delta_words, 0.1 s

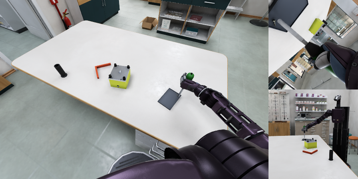R 293 481 436, 11 12 99, -99 10 10, 0, tips 13 35 101, 18 38 104, 4 32 102, -10 38 102, -24 41 91. Base. Head -18 54. Camera 1396, 0 81 59, 100 0 0

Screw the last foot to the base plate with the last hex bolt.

R left 1 up 7 near 1 tipaway 0t505530483i496471478m501493495r500501500l498497499 B500500500
